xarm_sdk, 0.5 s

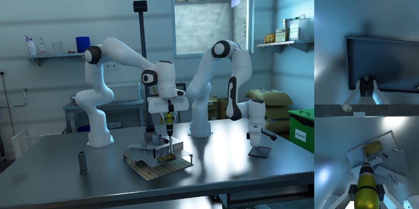R 513 73 267, 5 0 -100, -1 -100 0, 35. L 398 601 15, 0 0 -100, 81 -58 0, 3. Camera 1630 -83 572, -98 9 -20, 10 99 -6
right.set_servo_cartesian([513.3, 72.6, 267.5, -179.7, -3.0, -0.3])
right.set_gripper_position(367)
left.set_servo_cartesian([398.3, 600.9, 15.0, -180.0, 0.1, 54.5])
left.set_gripper_position(27)

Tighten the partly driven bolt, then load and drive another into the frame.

right.set_servo_cartesian([512.4, 72.5, 260.9, -179.4, -2.9, -0.3])
right.set_gripper_position(260)
left.set_servo_cartesian([398.4, 600.9, 15.0, -180.0, 0.1, 54.4])
left.set_gripper_position(57)
